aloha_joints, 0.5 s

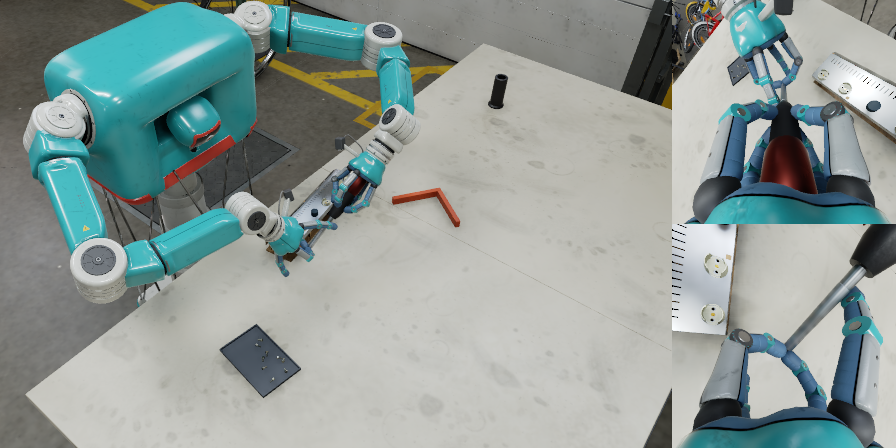R joints 63 38 -68 107 -119 53 -76, 458 -5 78, 24 56 -79, 91 -40 0, 0, tips 0 -6 109, 76 0 122, 0 6 109, -76 0 122. L joints 71 53 -69 90 -52 57 -144, 477 87 160, -15 -75 -65, -99 7 15, 22, tips 0 19 121, 18 0 120, 0 -17 120, -18 0 121. Torso joints 396. Base. Camera 1098 -713 1091, -45 56 -70, 78 63 0
[1.241, 0.918, -1.199, 1.577, -0.914, 0.988, -2.521, 0.18, 0.000, 0.019, 0.121, 0.018, 0.000, 0.120, 0.000, -0.017, 0.120, -0.018, 0.000, 0.121, 1.102, 0.670, -1.180, 1.859, -2.072, 0.929, -1.322, 0.00, 0.000, -0.006, 0.109, 0.076, 0.000, 0.122, 0.000, 0.006, 0.109, -0.076, 0.000, 0.122, 0.396, 0.000, 0.000, 0.000]

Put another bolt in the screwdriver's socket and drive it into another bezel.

[1.326, 0.938, -1.337, 1.571, -0.779, 0.919, -1.799, 0.06, 0.000, -0.001, 0.108, -0.011, 0.004, 0.100, 0.001, 0.011, 0.101, 0.011, 0.004, 0.101, 1.104, 0.669, -1.178, 1.860, -2.071, 0.929, -1.321, 0.00, 0.000, 0.000, 0.105, 0.076, 0.000, 0.122, 0.000, -0.004, 0.100, -0.076, 0.000, 0.122, 0.396, 0.000, 0.000, 0.000]
